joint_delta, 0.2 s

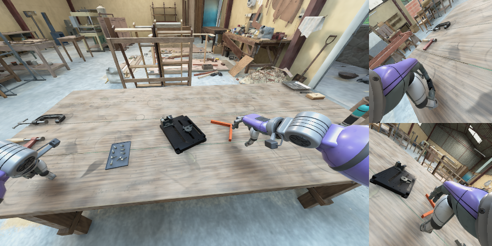R joints 54 74 -33 122 46 -45 36, 520 -274 144, 26 5 -97, 93 25 26, 70, tips 15 4 125, 24 89 125, 6 89 126, -10 40 66. L joints 32 61 -5 107 25 -89 80, 455 491 61, 2 0 -100, -44 -90 0, 19, tips 17 -24 107, 17 -71 107, 7 -45 63, -10 -43 56. Torso joints 388. Base. Head -5 41. Camera 184 -7 516, 75 -7 -65, -9 -100 0

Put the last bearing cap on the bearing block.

R500500500500500500500501t500500500i499500500m500500500r500500499 L504507508509511486495485t500493498i501507497m500500500r500500500 B500500500
